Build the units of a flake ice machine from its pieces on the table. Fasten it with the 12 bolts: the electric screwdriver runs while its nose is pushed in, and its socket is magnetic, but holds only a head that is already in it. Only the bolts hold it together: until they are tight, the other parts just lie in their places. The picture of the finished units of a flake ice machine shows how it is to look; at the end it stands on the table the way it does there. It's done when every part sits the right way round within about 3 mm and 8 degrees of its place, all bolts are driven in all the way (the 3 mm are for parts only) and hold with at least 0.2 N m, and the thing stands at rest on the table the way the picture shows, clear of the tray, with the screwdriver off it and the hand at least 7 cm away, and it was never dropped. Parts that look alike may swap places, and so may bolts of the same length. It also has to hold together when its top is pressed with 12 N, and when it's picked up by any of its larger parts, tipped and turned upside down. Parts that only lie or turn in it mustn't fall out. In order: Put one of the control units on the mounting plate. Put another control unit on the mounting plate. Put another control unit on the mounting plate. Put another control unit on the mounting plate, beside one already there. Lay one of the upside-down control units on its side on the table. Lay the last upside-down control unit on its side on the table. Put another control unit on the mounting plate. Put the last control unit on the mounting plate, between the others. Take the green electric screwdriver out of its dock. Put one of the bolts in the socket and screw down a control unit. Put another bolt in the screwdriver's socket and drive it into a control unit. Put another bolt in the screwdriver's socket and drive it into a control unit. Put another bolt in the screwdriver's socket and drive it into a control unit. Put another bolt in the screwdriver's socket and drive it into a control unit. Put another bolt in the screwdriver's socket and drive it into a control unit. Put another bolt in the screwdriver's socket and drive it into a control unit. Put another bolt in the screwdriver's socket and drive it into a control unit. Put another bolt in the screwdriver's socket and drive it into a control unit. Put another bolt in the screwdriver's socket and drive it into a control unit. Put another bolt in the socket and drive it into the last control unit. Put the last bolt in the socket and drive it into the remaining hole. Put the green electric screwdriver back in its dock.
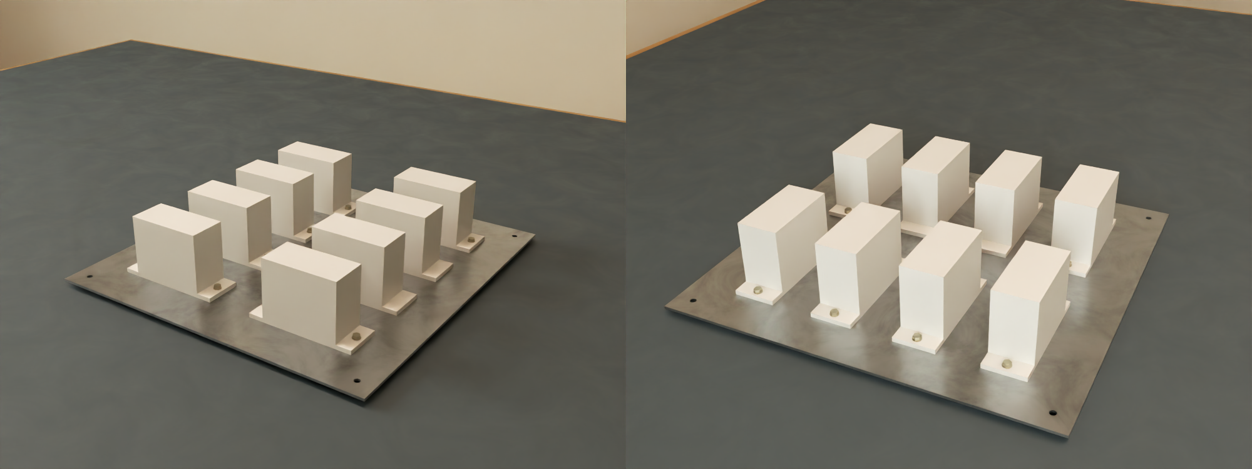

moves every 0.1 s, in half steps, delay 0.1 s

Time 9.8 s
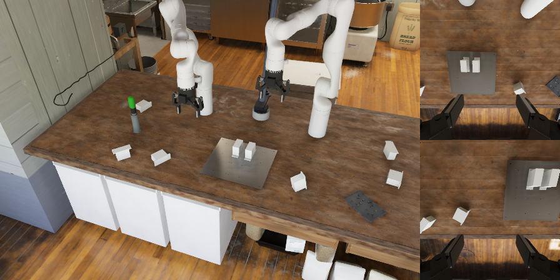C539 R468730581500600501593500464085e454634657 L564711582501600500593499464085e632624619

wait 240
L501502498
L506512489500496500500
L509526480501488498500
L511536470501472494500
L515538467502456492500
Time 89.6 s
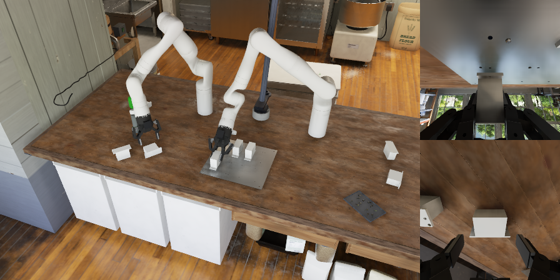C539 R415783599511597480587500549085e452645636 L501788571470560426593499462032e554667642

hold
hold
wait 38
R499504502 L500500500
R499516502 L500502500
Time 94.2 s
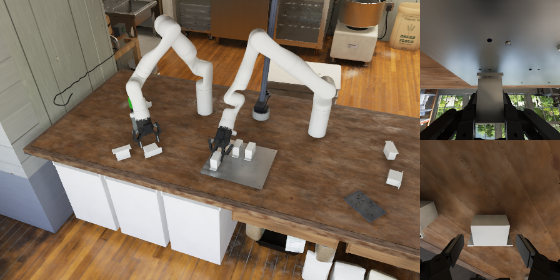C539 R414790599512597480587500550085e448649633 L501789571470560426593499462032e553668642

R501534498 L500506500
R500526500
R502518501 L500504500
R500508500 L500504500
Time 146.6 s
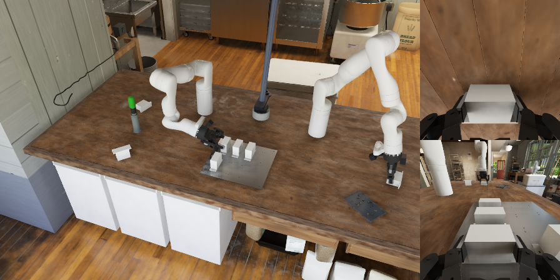C539 R514789601590523462461500408066e443696601 L702795539522597489548499588065e663646570

hold
hold
R499490497 L498490499
R499474497 L498474499
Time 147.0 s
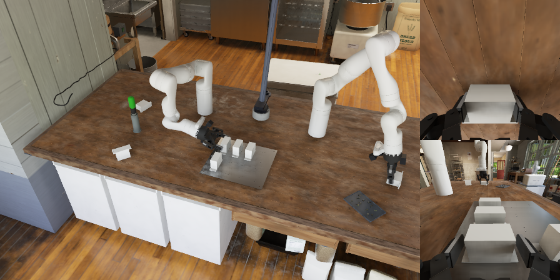C539 R514790601590523462461500408085e443695601 L702795539522597489548499588065e663646570

R498446499 L486454497
R497424501 L466442500
R494406503 L435452504503500504500
R489400508 L412468503504500509500
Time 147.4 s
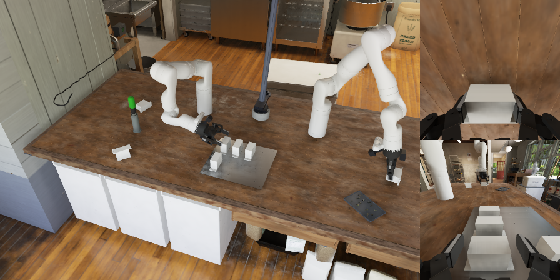C539 R514777600590523462461500408085e446679607 L697786539521597489548500588065e655639578

R472412519499498502500 L397486506508498515500
R451434533495498502500 L393492509508498523500
R431460545487496507500 L392496508512498529500
R423476552480494512500 L392494508514498533500
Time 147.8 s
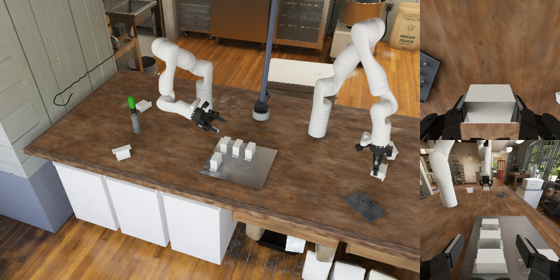C539 R506761606589524462462497408085e444662621 L676783541509599494547501588065e651636581

R419486554471492516500 L392492506515498535500
R418492556464488521500 L394494507514498537500
R420494557456486527500 L395496505514498537500e526516482
R422492554455484530500 L397496511516498538500
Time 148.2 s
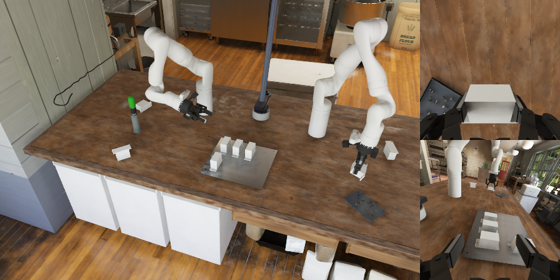C539 R489758617588528461469471409085e433657634 L654781543486599505545502589065e655638580

R425494551455484530500 L395494510516498538500
R427498547454482532500 L396494508514498537500
R429498548454480532500 L395494505515498535500
R428496550454480532500 L394496507517498536500e523536456
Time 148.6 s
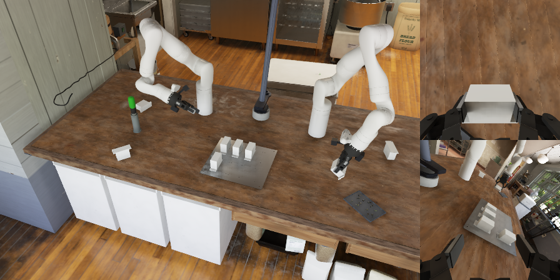C539 R474757627585534460489438423085e428652647 L633780545462591515544503590065e659642573

R430498551455480530500 L393494504516496538500
R430500551456480531500 L393492502516496538500
R433500550456478531500 L394490500515498535500
R434502551456478531500 L392488504517498536500
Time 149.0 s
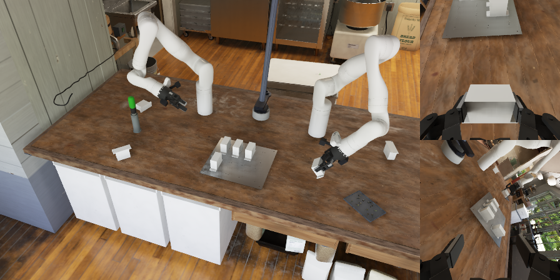C539 R459756637582540459514417447085e423650660 L611779545440576525541503591065e664651564

R436502552459478530500 L392488508517498536500e516560445
R433504553461478531500 L393492509517498536500
R433504553461478531500 L392492511517498536500
R436506552462478529500 L396492508517498536500
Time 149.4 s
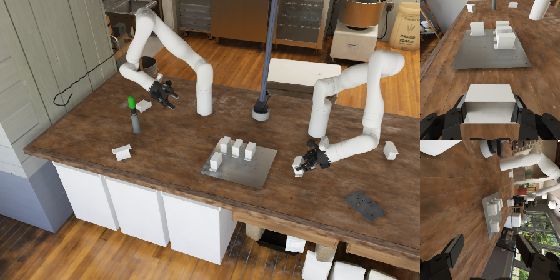C539 R445756647578546459541411477085e419649671 L589777547424556533541501591065e666664552

R439508551462478529500 L395492505516498534500
R441510552462476529500 L392494506515498531500e489584444
R442510553463476530500 L392494506512498524500
R441512555465476531500 L394494507509498521500
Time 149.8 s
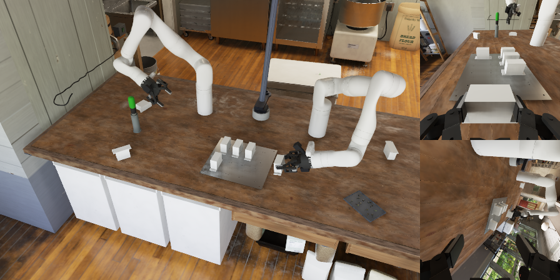C539 R432757658575551458560421510085e414651681 L567775549414534538540499592065e664681541

R441512555465476531500 L405502504506498514500
R444514554466474530500 L424514503504498509500
R446514555466474530500 L447528501
R448516556466474530500 L465538502
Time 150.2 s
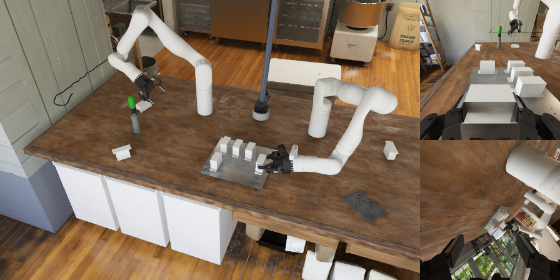C539 R420759669571557457571442540085e411654692 L549777550411525539540499592065e657691534

R447516560465472531500 L481538501
R445518557465472531500 L496532500
R440518561468474531500 L502520496
R437518566471474530500
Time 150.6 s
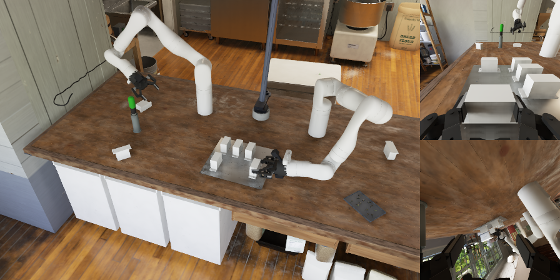C539 R409762681566561456570472566085e407659703 L546784550411524538539499592065e656698532

R435522572474476527500e478540563
R433528571479478523500 L500500500
R437540566485484515500
R444552559491492509500
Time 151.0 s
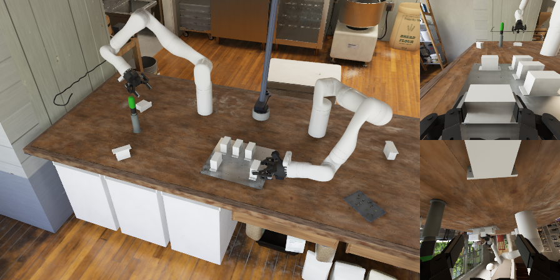C539 R396767696562565456560497580085e402668715 L546784550411525538539499592065e656698532

R460562545496498503500
R477560526
R492550511
R498538504
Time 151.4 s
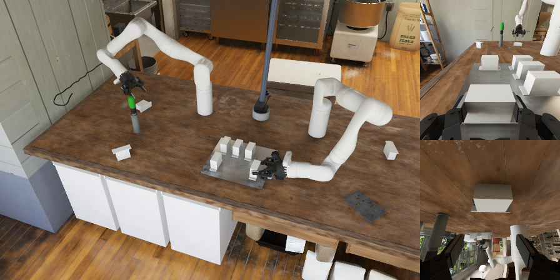C539 R388778704562565455558501581085e396681720 L546785550411525538539499592065e656698532

R500522500502500501500
hold
hold
hold
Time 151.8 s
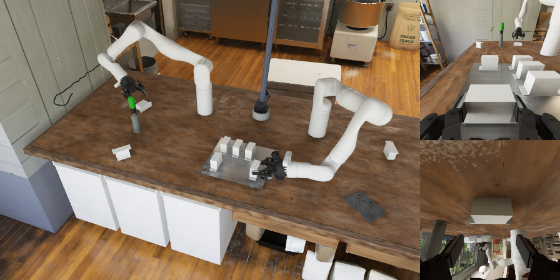C539 R388782704562565455558500581085e395682720 L546784550411525538539499592065e656698532

R500500500
hold
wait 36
R500506500
R501516503500504500500 L501502498
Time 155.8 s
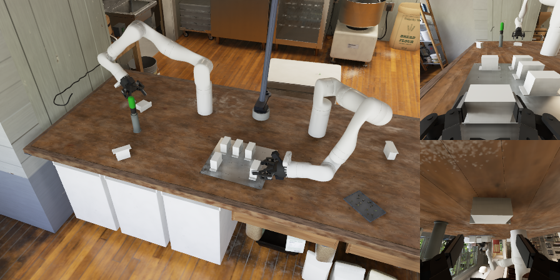C539 R388783704561565456558500581085e395682720 L546784550411525538539499592065e656698532

R503528504500506500500 L502506496
R504534505500508500500 L502508496
R504534500 L500508500
R504534500 L500506500
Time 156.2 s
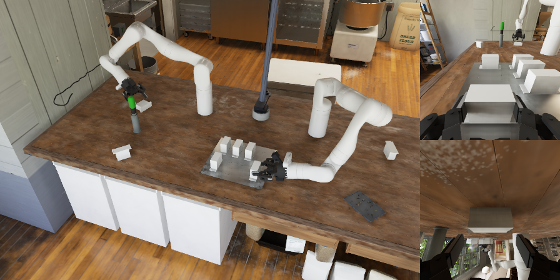C539 R389789705560565453562500579085e394686722 L546786550411525538539499592065e656699531

R502530496 L500504500
R502524496 L500504500
R502516496 L499504502
R503508499 L500504500
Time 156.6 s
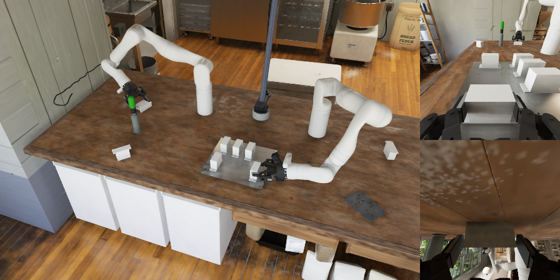C539 R389794704560565453562500579085e393689722 L546787550411525538539499592065e656700531

L500504500
hold
hold
R500500500500500500460
R500500500500500500460
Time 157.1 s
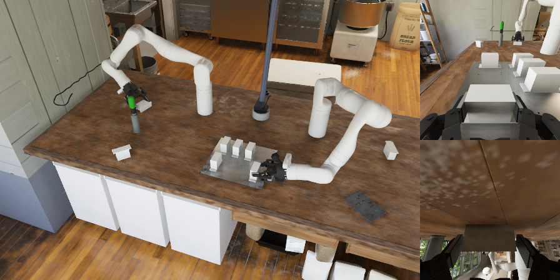C539 R390794704560565453562500579085e393689722 L546787550411524539540499592065e656701531

R500500500500500500460
R500500500500500500460
R500500500500500500490
R500500500500500500490
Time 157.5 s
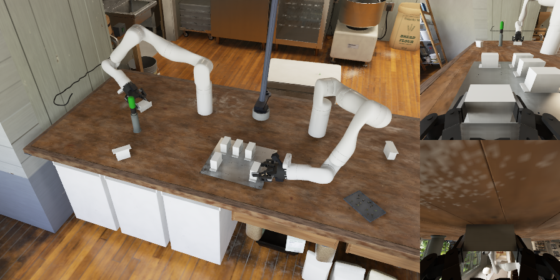C539 R390794704560565453562500579066e393689722 L546787550411524539540499592065e655701531

R500500500500500500490
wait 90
L500502500500500500520
hold
hold
hold
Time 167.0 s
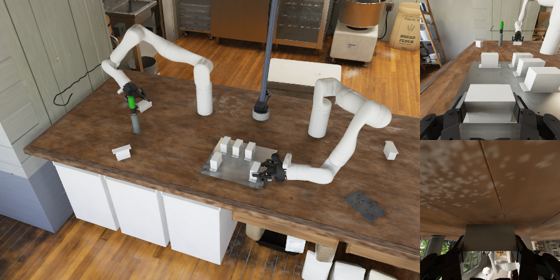C539 R390794704560565453562500579065e393689722 L546787550411524539540499592085e655701531

R500498500 L500496500
R500486500 L500484500e497480505
R500466500 L502464501
R497436501 L500436500
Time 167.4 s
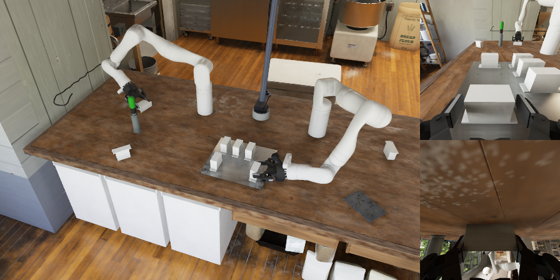C539 R390793704560565453562500579065e394687722 L546785550411524539539499592085e655697532

R500416500 L501414498
R501400494 L505398496
R500398487 L512398495
R501398473500500500500e535438485 L529402484e512414550
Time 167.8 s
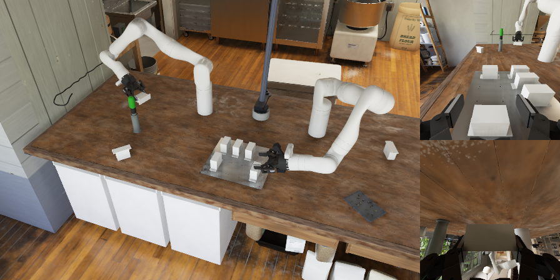C539 R390775703559566453562500578065e400674719 L547767549411525538539499592085e657680539

R503400461 L550414470500500500500
R505408448501500503500 L570432458
R506416438501500507500 L579444458500500500500
R511422433502498508500 L586450457500498500500
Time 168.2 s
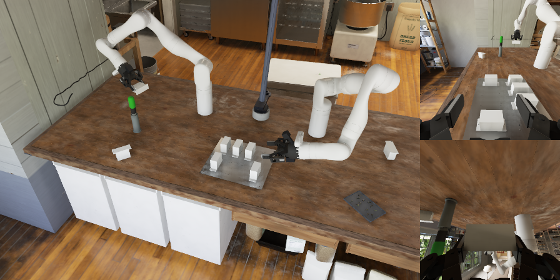C539 R390755695558567453562501578065e408660713 L558750543411525538539499592085e663667549

R514422431503498511500 L589448457498498499500
R518430424504500514500 L589450457499498497500
R523438419505500516500 L589450457499498497500
R526452412508498518500 L587450456501498498500
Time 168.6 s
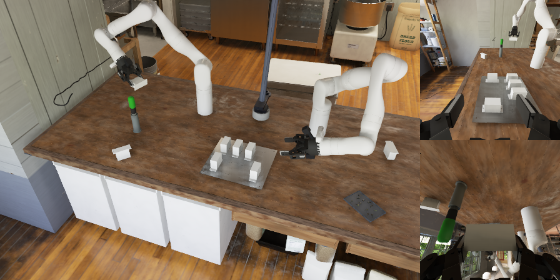C539 R394740679552573456562504579065e422645702 L576739535411527536537499593085e671661557

R531460408509498521500 L585450455499496497500
R535470408510498524500 L585450455500496496500e518486521
R539476410513500527500 L587452456500496496500
R541480411513498527500 L593454461499496497500
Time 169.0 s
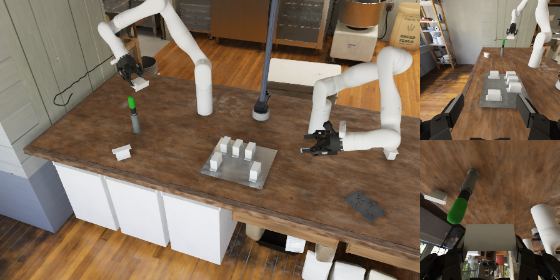C539 R401733661540583462560507580065e441633692 L594729525410530533534498594085e675657562

R543484410513498527500 L597456468499496497500
R544490408511498526500 L601462472500494496500
R545494406512498524500 L603472478500494496500
R545498406511498522500 L607482487500494496500
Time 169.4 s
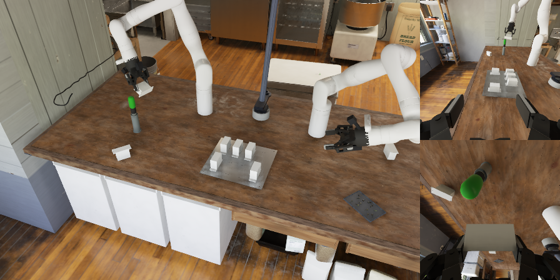C539 R410731641524592470557511582065e460626686 L614720519410533529530498595085e682657566

R544500408511498522500 L607488496497496496500
R545500411511496522500 L608496505498496495500
R543496414509496521500 L606506513500494496500
R540496420510498519500 L603514523500494496500
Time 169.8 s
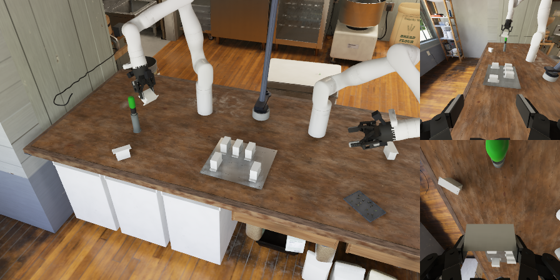C539 R419732622510597479553512584065e469624684 L636717519411537525526498597085e690659571

R538498425508498518500 L601520531498494495500
R539500428508498518500 L597528538498494495500
R539502430509498516500 L592534544498494495500e535506528
R542502429511498517500 L587540546500494496500
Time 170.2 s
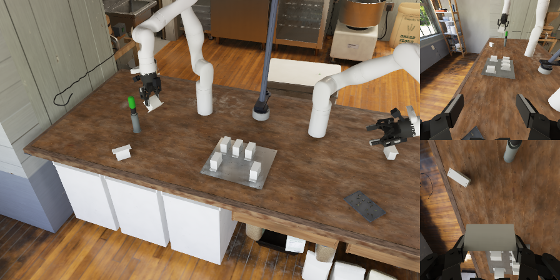C539 R427732607498599486551513585065e470625679 L657722526411541520521498598085e699660577

R543506432511498517500 L586542548500496496500
R550508431510496519500 L585548550500496496500
R554508433510496519500 L581552552498496495500
R563512434512496520500e499516429 L578556557498494495500
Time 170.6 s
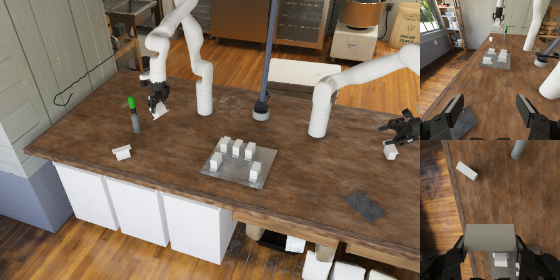C539 R436733593486599493547513587065e470627668 L675731536411543516517498599085e707663583

R568516436514498521500 L576558561500494496500
R574522442516498522500 L572556561500496496500
R577524448517498523500 L570556560500496496500
R582532453517496523500 L569556557500496496500
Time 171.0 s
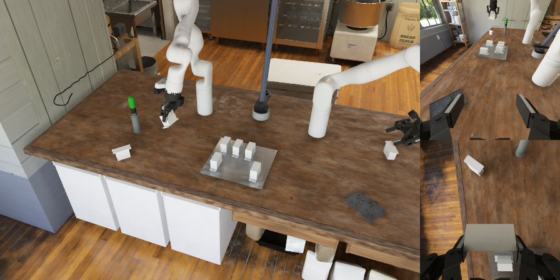C539 R450737580471596503544510589065e473632650 L690743548412546512513499599085e715668590

R585536455516496522500 L569556557500496496500
R589538461516498522500 L571556558500496496500
R589538468516498522500 L574554562500496496500
R592542476515498519500e570562415 L571556563499498497500e547550543
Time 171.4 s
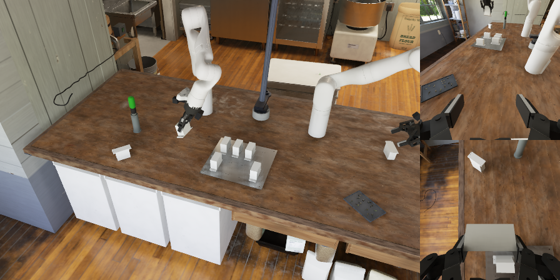C539 R468744571456589513541507591065e486642630 L705755561413548509509498600085e724676597

R590544480515498519500 L568556563499498497500
R591546483512498516500 L568560563
R593546484511498513500 L565564557
R591546483510498512500 L558572549501500498500
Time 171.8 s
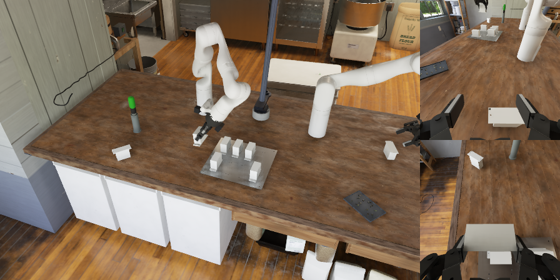C539 R487753567446581521539503592065e502657616 L720767574413550507508499600085e733689605

R594544482509498509500 L547576539
R589544482505500507500e567580459 L532572526
R579546483504500505500 L518564514
R561548487 L509548505
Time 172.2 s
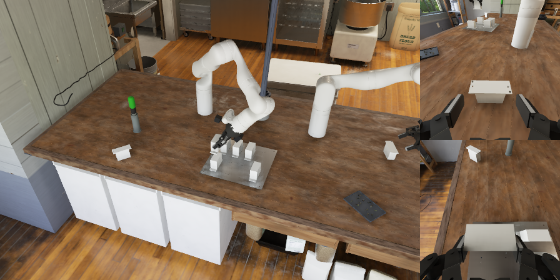C539 R506763563440576525539501592065e516674607 L729782581413550507507499600085e738703606

R548546491 L504532502
R529546493 L500516500
R518548496
R508550498
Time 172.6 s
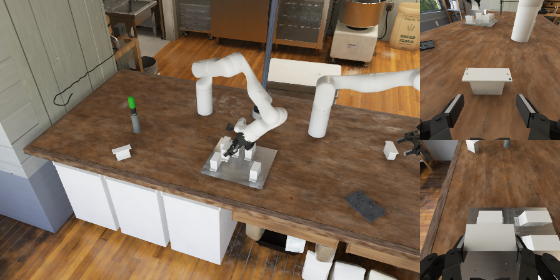C539 R515773561440576525539500592065e522683604 L729787582414550507508499600085e739706606

R504550497
R498550499
R497548501
R500540500
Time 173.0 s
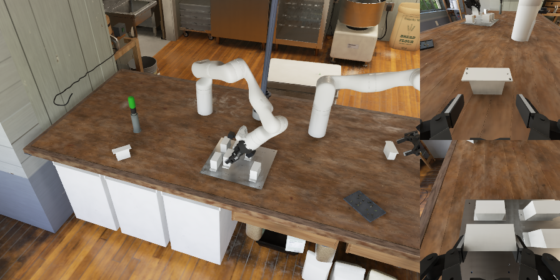C539 R516783561440576525539500592065e524688602 L729788582414550507508499600085e739706606

R499530502
R500516500
R500504500
hold
